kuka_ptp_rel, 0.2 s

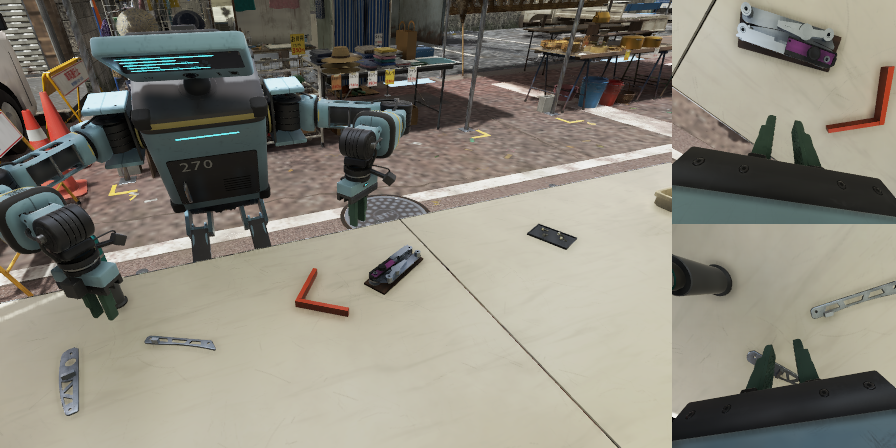R joints 111 45 -81 92 83 -92 -104, 561 -266 852, 0 0 -100, 50 87 0, 26. L joints 115 67 -81 115 90 -94 80, 456 339 893, 0 0 -100, 53 -85 0, 24. Torso joints 356. Base. Camera 1272 32 1413, -82 25 -52, 31 95 -3

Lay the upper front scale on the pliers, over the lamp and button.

SET_base({forward 0.0, left -13.6, turn_left 0.02})
